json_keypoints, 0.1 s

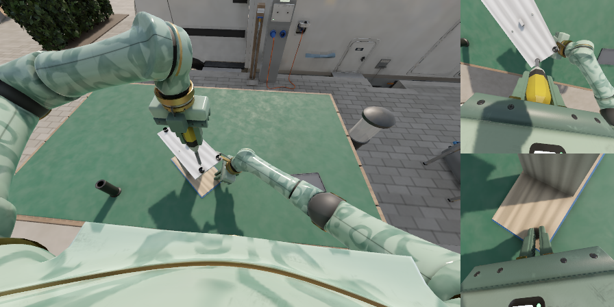R 407 96 21, 0 57 -82, 100 1 0, 9. L 353 131 362, 1 0 -100, 1 -100 0, 33. Base. Head 5 57. Camera 112 7 679, 54 5 -84, 9 -100 0
{"right": {"points": [407.1, 27.3, 119.7, 392.3, 96.0, 21.3, 421.7, 96.3, 21.4]}, "left": {"points": [352.1, 131.4, 481.6, 353.6, 105.0, 361.7, 353.1, 157.7, 361.6]}, "base": [0.0, 0.0, 0.000], "head": [0.094, 0.991]}

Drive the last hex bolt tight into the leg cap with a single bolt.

{"right": {"points": [406.6, 27.4, 118.4, 391.6, 96.0, 19.9, 421.3, 96.2, 20.0]}, "left": {"points": [348.6, 131.2, 479.2, 350.0, 121.1, 359.2, 349.8, 141.1, 359.2]}, "base": [0.0, -0.1, 0.000]}
